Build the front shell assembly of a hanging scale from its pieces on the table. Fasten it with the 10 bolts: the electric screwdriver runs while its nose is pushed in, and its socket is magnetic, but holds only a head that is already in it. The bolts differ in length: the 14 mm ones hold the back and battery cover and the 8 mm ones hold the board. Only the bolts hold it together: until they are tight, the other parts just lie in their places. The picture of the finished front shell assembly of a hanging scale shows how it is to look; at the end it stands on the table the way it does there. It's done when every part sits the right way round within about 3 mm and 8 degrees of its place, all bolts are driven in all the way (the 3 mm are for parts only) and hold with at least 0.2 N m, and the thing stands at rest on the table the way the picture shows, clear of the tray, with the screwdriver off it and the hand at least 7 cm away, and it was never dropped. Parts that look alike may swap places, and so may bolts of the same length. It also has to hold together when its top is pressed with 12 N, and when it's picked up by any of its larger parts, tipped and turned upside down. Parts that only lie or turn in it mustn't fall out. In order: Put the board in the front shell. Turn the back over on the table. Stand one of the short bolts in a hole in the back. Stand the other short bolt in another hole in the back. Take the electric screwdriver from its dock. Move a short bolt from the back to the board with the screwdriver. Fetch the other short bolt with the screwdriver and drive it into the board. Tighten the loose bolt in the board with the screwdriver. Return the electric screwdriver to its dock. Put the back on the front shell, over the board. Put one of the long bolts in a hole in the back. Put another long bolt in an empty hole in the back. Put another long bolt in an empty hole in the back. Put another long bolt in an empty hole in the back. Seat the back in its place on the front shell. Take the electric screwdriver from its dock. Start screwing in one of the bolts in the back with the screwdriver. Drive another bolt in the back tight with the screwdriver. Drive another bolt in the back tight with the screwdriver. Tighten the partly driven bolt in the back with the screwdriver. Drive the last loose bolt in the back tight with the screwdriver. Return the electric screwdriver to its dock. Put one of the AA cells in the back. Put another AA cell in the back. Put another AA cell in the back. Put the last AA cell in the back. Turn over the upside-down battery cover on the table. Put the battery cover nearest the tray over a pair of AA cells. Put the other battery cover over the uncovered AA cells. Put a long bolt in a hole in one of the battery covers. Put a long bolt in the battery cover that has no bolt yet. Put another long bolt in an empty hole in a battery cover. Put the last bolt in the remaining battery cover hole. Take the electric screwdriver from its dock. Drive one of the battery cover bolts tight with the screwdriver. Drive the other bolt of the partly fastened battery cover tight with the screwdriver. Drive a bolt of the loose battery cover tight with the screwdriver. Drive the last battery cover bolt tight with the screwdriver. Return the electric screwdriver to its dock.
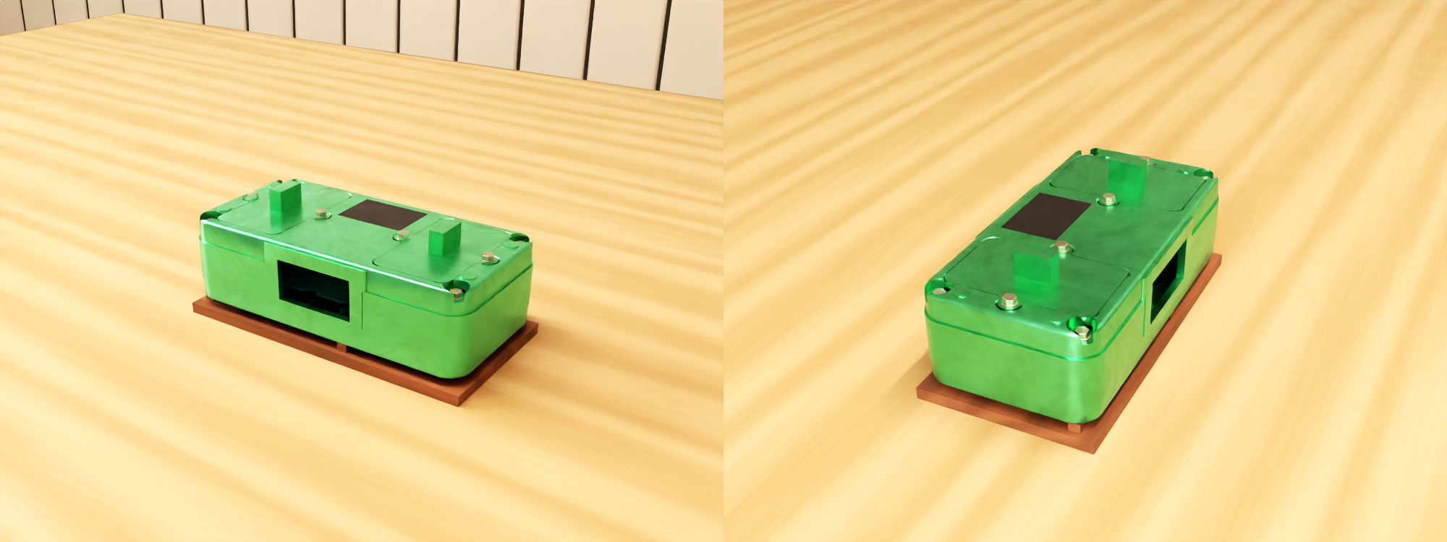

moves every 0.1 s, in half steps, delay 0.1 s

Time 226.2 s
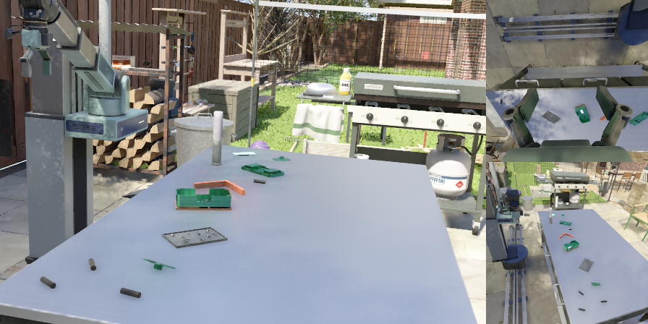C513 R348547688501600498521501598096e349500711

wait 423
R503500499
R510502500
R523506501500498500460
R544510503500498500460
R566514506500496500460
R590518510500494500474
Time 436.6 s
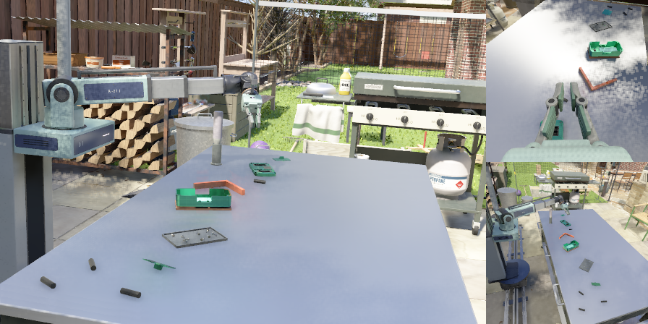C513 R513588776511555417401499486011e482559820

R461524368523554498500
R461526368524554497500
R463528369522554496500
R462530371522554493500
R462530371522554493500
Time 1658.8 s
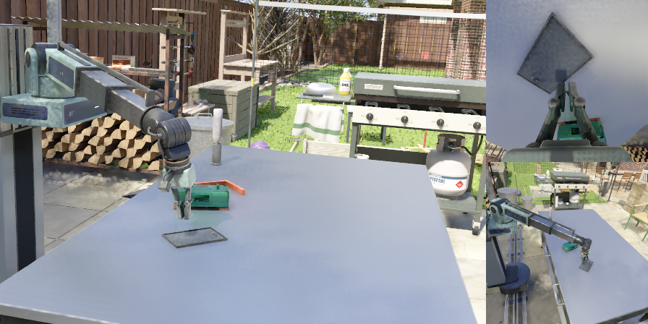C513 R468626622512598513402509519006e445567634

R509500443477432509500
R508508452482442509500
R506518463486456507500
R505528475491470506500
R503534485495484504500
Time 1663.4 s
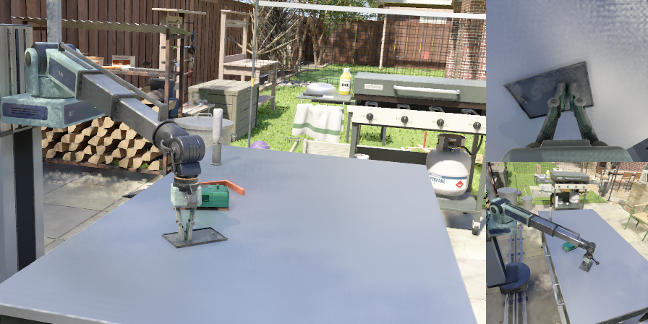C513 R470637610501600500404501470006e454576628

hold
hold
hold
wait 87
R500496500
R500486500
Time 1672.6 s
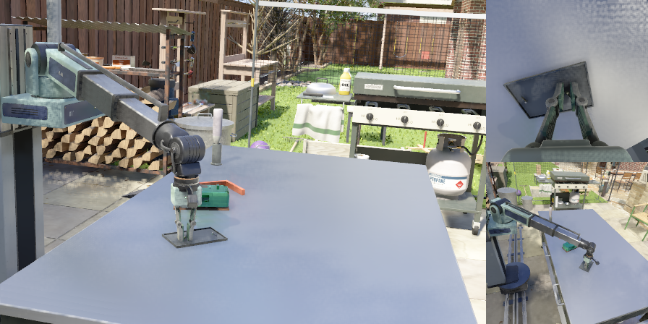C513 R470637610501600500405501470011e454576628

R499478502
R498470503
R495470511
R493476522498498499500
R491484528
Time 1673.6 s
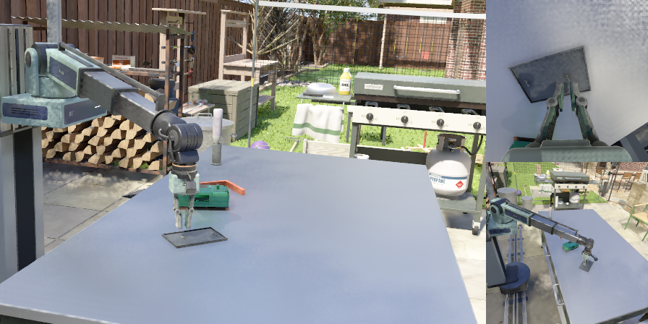C513 R468630615501600499405501468011e452569634

R499500502
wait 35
R502502497500496500500
R504502491500492500500
R507506483501486498500
R508510477501482498500
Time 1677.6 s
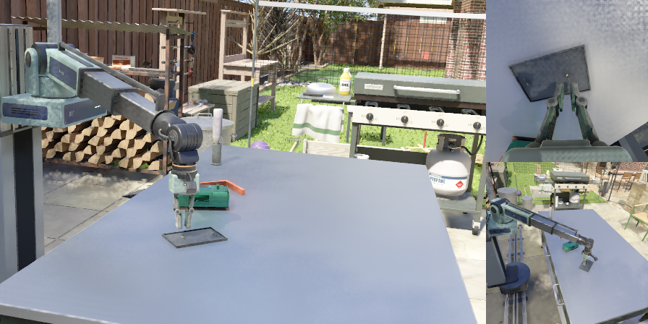C513 R468630615501600500406501466011e452570634

R510514475500482500500
R509516480500482500500
R507518486
R503520492500492500500
R501520496
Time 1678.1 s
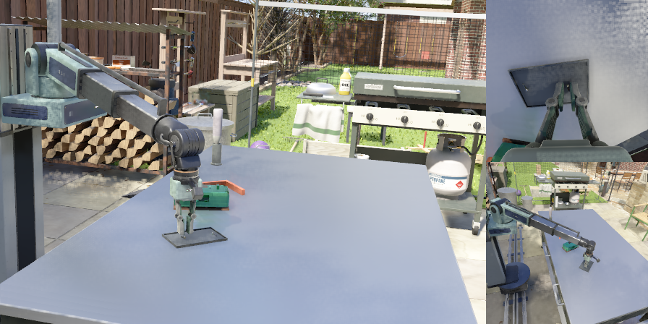C513 R470633611502600500410501455011e454572630

R498518499
R500514500
R500512500
hold
hold
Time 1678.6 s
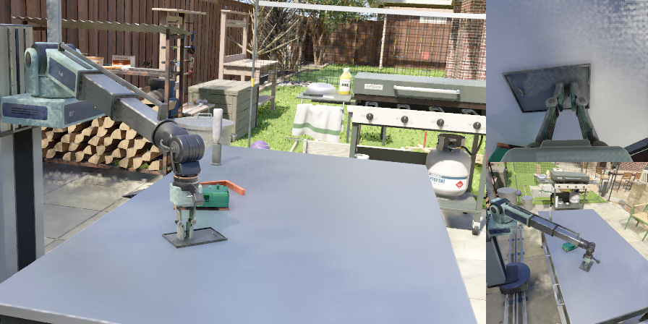C513 R470637610501600500411501454011e454575629

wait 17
R500500500500500500489
hold
hold
hold
hold
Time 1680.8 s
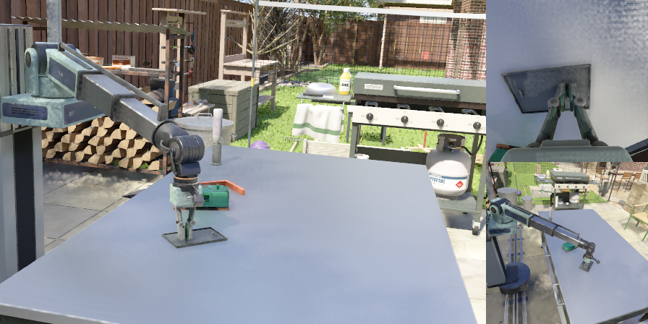C513 R470637610501600500411501454006e454576629

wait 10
R500498500
R500496500500502500500
R500494500500506500500
R500496500500512500500
R500498500500518500500
R498500499500524500500
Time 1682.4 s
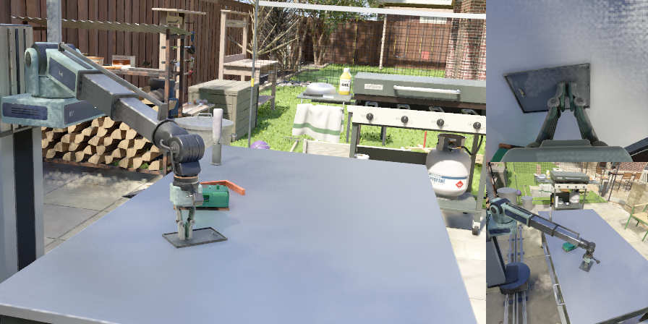C513 R470636610501600500410501457006e454575629

R498500499500526500500
R498500499498526499500
R498500499498520499500
R500500500500516500500
R500500500500512500500
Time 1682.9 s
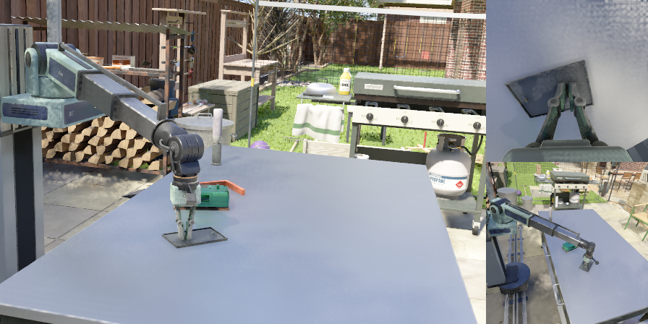C513 R469636610502600499404502473006e453575629

R500502500500510500500
R500504500
R500504500500502500515
R500504500500500500505
hold
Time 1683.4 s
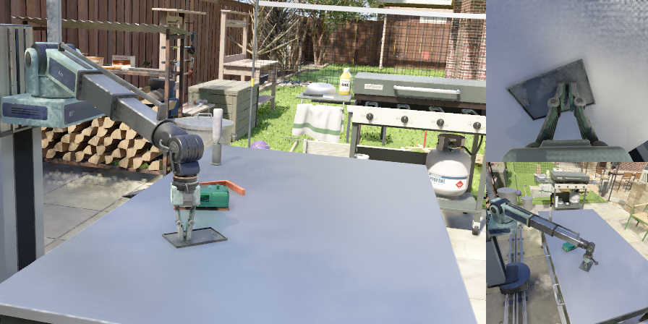C513 R469637610502600499402502479006e453575629

hold
hold
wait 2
R498500499
R499500497
hold
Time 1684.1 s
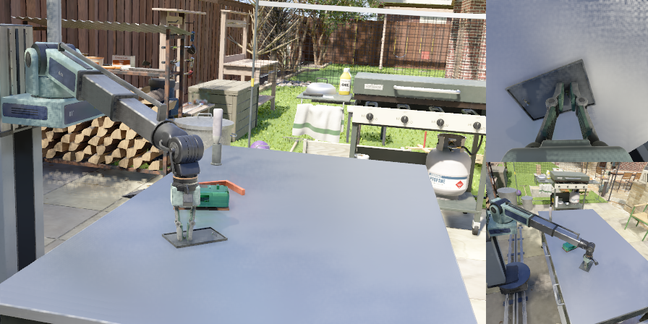C513 R469637610502600499402502479011e453576629

R499502497
hold
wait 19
R500502500500498500500
R503500499500492500500
R503500499500484500500
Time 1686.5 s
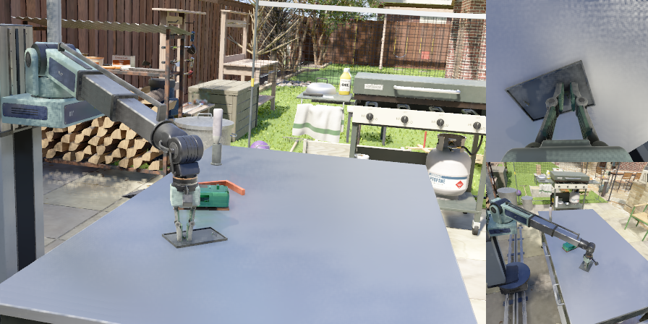C513 R469637610502600499402502479011e453576629

R504500501500478500500
R504500501500476500500
R504500501500476500500
R502500501500478500500
R502500501500484500500
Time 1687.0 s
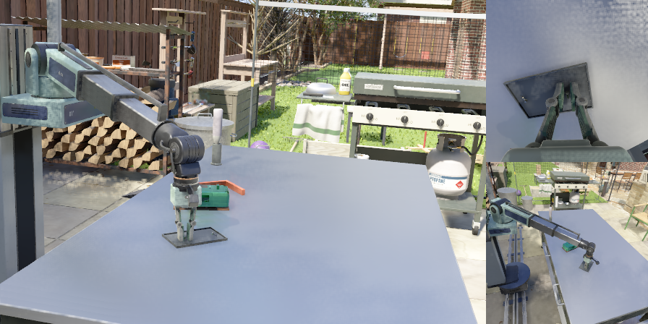C513 R470637610502600500406501465011e454576629

hold
R500502500
R500502500
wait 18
R500500500500500500489
hold
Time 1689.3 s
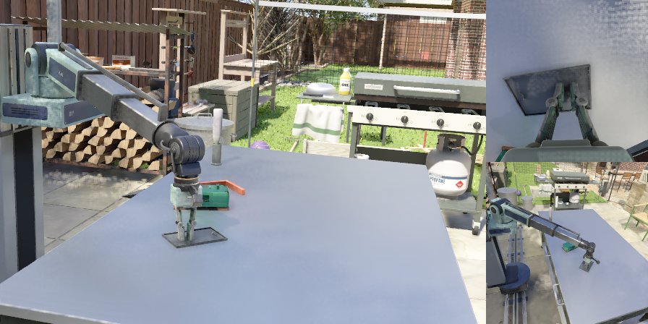C513 R470637610502600500409501459011e454576629

hold
hold
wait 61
R500496500
R500488500
R501474503
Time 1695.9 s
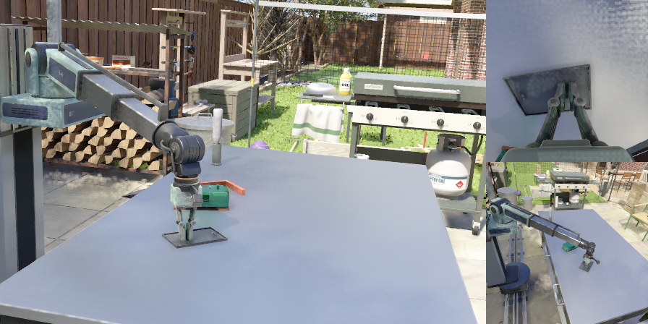C513 R470637610502600500409501459006e454576629

R501462506498500499500
R498456518491502496500
R495456535483504493500
R489458560470506487500
R486462582461508483500
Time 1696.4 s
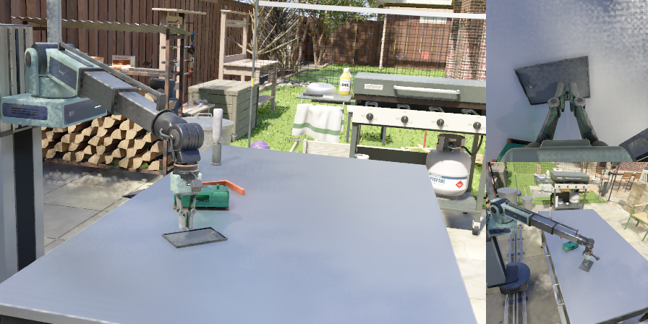C513 R470629614504600494408501460006e453569633

R481464600450510481500
R480464612444512479500
R477466620441512480500
R478468622440512479500
R478470622439512480500
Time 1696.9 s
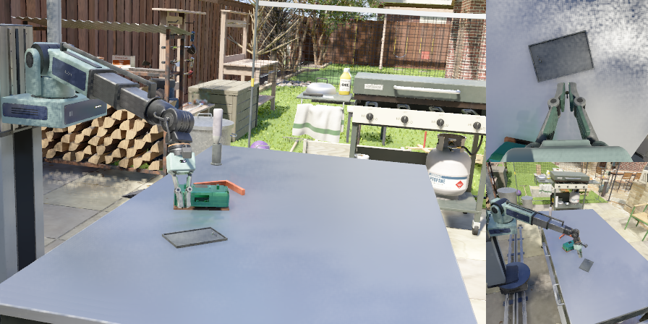C513 R465621635516589458406501467006e441566671

R478472622439512480500
R478474622439512483500
R478474622438512485500
R479476624438512485500
R479476624437512486500
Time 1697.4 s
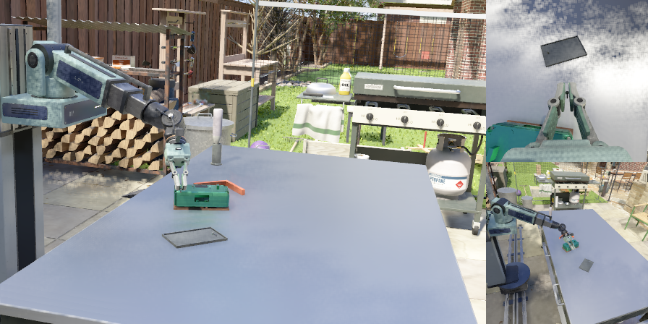C513 R460616661520560423403501475006e430573713

R481478617440512486500
R483482604445512489500
R487492588453510490500
R489504567464508493500
R491516545475506495500
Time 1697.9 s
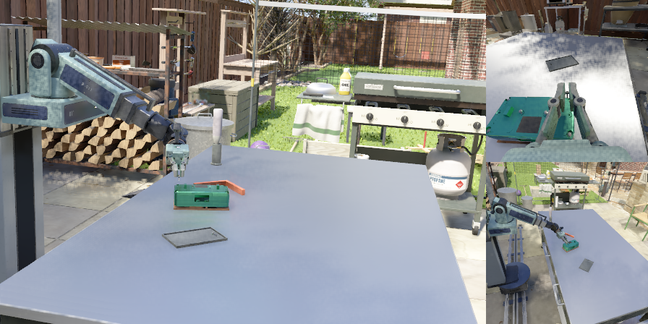C513 R456613684517525405402500483006e426587743

R495528525
R497532512493502500500
R498530503
R499522502
R500516500
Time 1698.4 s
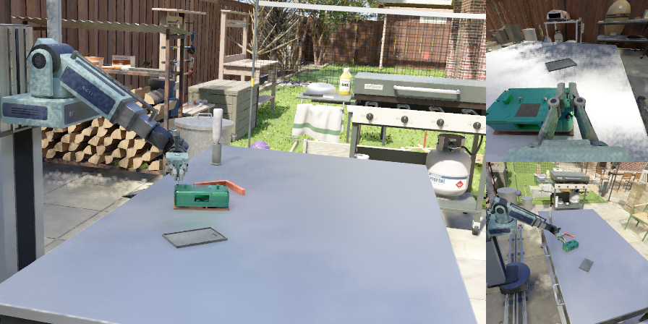C513 R455619689515516402401500485006e426597749

hold
hold
hold
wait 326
R499500497
R499502497
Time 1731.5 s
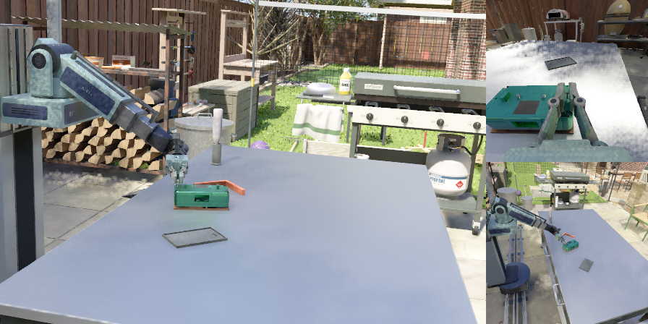C513 R455620689515516402401500485006e426598749

R498502496
hold
R498502499
R500502500
R500504500
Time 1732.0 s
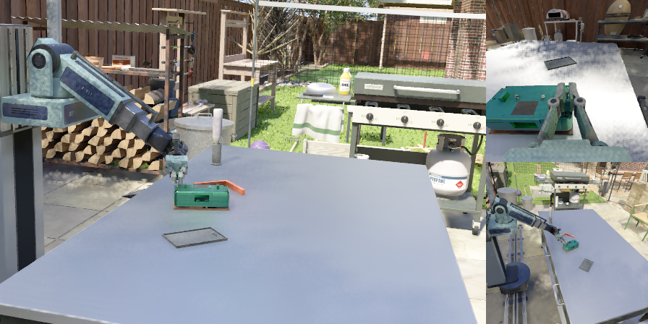C513 R455621688515516402401500485006e426599749

hold
R500504500
R500504500
R500504500
R500504500
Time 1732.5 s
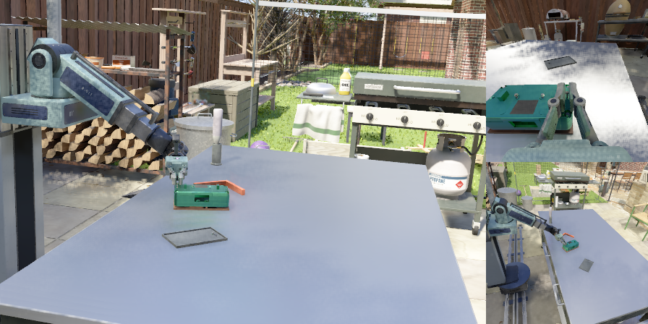C513 R455621688515516402401500485006e426599749

R500504500
R500504500
R500504500
R500504500
R500504500
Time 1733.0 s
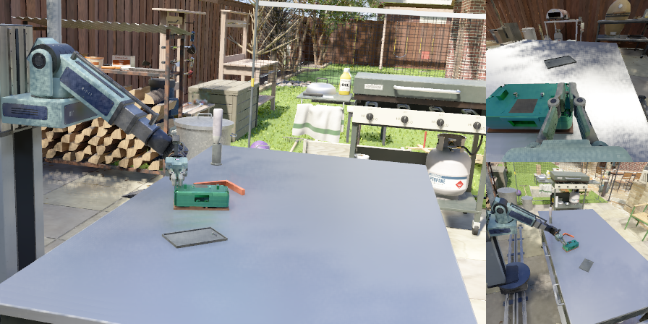C513 R455622688515516402401500485006e426600749

R500504500
R500504500
R500504500
R500504500
R500504500
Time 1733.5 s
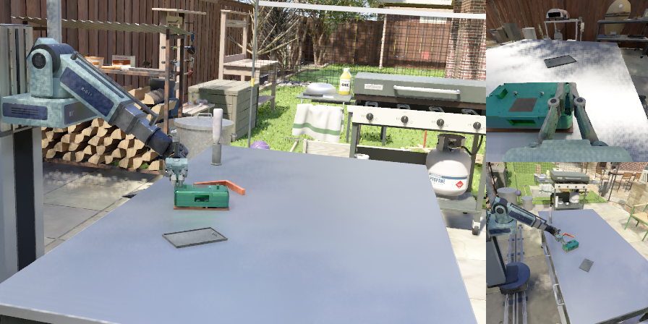C513 R455623688515516402401500485006e426601749

hold
R500500500500500500500
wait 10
R503502499
R503504502
R501504503
hold
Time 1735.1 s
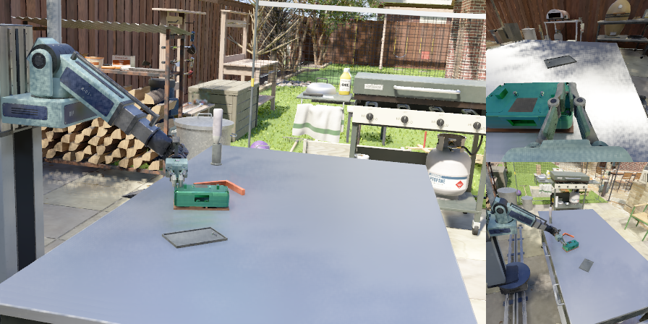C513 R455623688515515402401500485006e427601749

R498504503503500499500
R497504501
hold
R497504498
R498502499
R499502497
R501502498
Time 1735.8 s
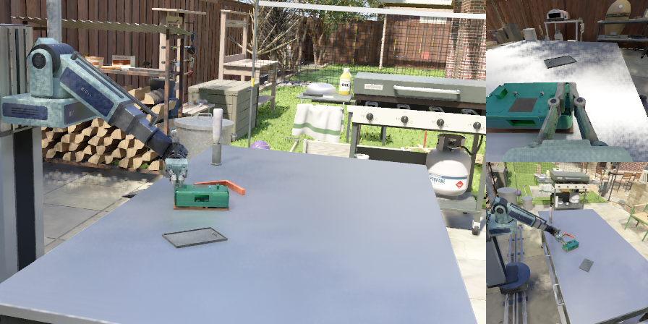C513 R455623688515516402401501484006e426601749

R503502499
R502502501
hold
hold
hold
R500502500
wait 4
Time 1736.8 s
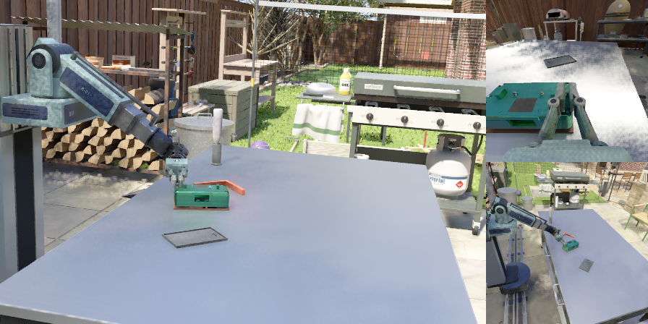C513 R455623688515516402401501485006e427601749

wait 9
R500502500500500500514
R500502500500500500505
hold
hold
hold
hold
hold
hold
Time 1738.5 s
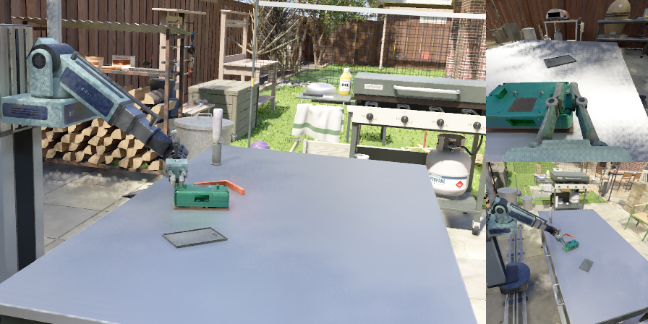C513 R455623688515516402401501485011e427601749

hold
hold
hold
hold
hold
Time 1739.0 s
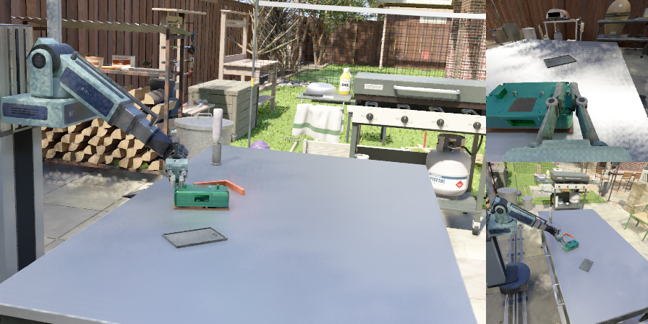C513 R455623688515516402401501485011e427601749

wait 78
R500498500
R500490500
R500480500
R501468498502502501500
R503462492504506501500
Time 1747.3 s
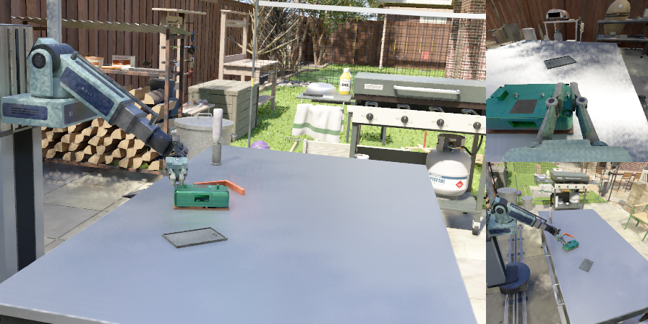C513 R455621688515516402401501485011e426600749

R508466484509512501500
R512476472516522501500
R518486459524534500500
R524496446533546498500
R529506435539556495500
